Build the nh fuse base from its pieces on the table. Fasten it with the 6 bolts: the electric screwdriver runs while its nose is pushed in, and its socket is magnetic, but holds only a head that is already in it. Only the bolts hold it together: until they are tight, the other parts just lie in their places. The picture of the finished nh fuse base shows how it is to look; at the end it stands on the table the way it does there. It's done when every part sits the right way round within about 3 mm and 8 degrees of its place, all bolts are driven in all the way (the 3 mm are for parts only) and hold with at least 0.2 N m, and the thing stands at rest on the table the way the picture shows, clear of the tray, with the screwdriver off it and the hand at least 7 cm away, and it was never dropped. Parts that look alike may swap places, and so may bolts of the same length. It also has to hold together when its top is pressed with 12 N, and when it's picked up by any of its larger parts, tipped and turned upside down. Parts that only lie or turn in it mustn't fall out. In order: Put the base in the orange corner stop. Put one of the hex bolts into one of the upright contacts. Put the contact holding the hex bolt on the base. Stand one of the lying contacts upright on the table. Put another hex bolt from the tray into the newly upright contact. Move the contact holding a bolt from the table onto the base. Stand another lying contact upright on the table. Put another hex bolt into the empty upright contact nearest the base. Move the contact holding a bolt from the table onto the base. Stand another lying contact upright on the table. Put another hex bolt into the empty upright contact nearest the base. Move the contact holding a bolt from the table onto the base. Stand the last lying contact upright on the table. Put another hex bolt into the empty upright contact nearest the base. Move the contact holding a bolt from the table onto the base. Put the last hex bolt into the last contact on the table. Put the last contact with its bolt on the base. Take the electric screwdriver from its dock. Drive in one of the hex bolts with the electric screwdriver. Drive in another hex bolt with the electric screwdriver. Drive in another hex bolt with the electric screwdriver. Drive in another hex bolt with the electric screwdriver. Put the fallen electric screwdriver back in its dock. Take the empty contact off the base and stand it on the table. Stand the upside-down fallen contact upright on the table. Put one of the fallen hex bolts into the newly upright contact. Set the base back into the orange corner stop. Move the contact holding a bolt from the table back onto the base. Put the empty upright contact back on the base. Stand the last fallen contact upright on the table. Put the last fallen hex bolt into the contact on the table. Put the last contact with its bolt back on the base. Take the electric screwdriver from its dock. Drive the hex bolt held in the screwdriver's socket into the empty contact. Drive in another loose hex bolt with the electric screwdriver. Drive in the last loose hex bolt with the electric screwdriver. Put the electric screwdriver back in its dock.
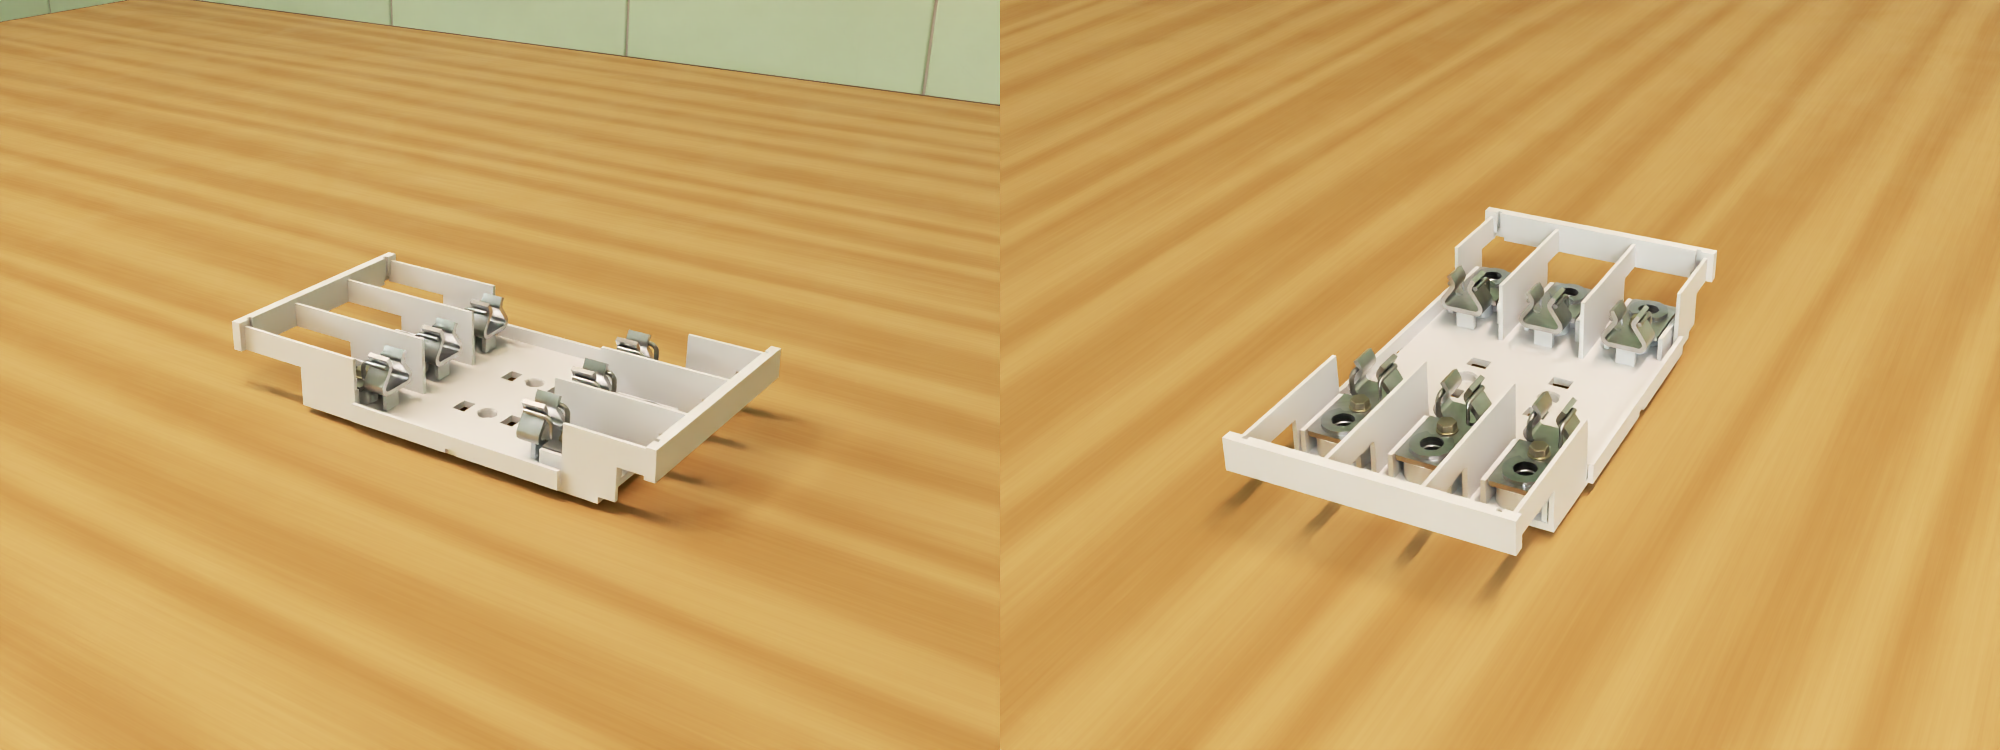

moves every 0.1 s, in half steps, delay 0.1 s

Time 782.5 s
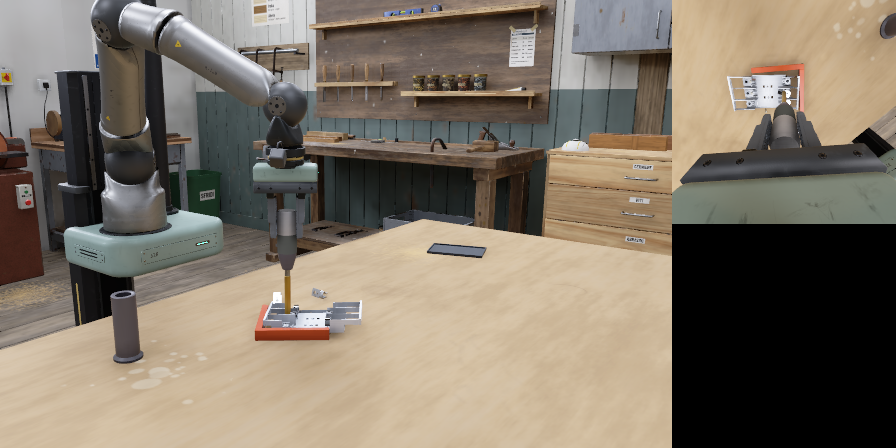C513 R478563512499600504400499496036e402467537

hold
hold
R500498500
hold
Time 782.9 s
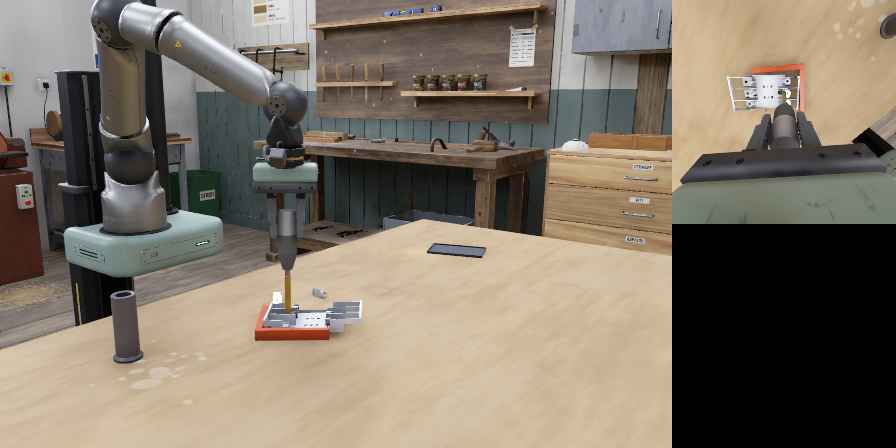C513 R478563512499600504400499496036e401467537

hold
hold
hold
hold
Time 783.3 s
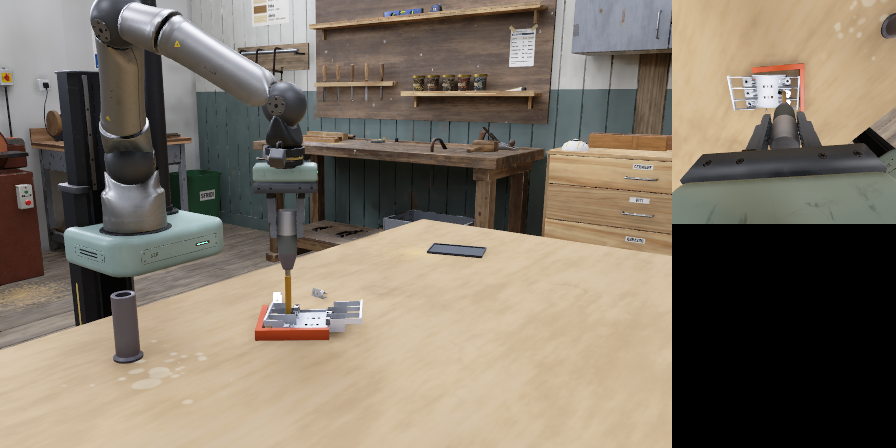C513 R478563512500600504400500496036e401467537

hold
hold
R500498500502500496500
hold
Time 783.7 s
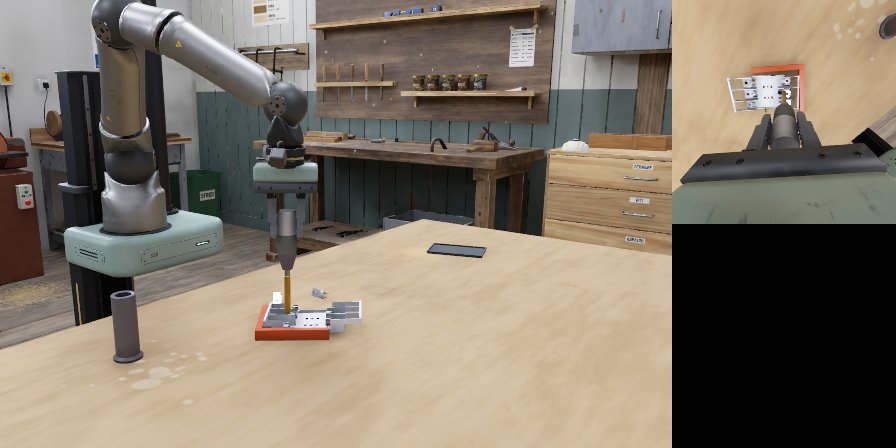C513 R478563512499600504400499496036e402467537

R500500500500500500500
hold
R502498500
R500500500
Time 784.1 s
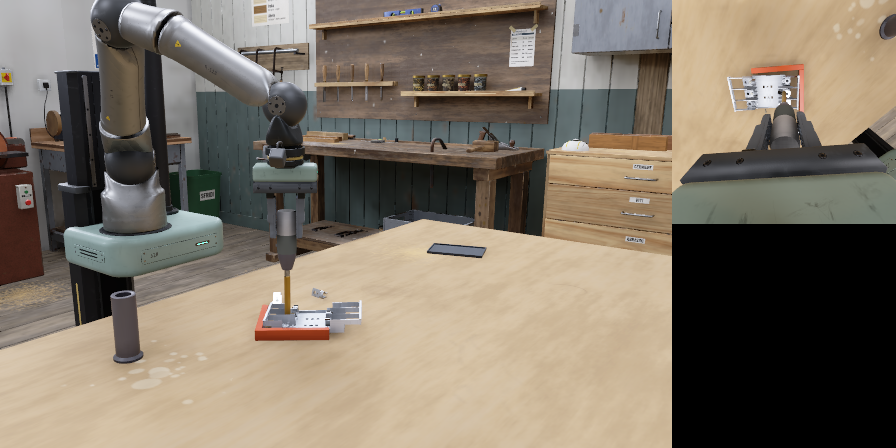C513 R478563512499600503400499496036e402467537

R500498500
hold
hold
hold
